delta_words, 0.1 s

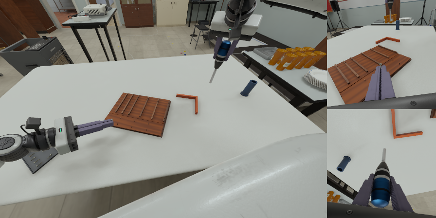R 253 218 485, 24 86 45, -88 0 47, 37. L -228 393 252, 76 35 54, 59 -5 -80, 2. Base. Head -20 50. Camera 490, 0 77 64, 100 0 0

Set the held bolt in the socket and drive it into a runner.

R left 51 up 3 near 5 ccw 9 close 10 L right 29 up 4 away 11 tipaway 6 cw 1 tipright 6 close 2 B500500500
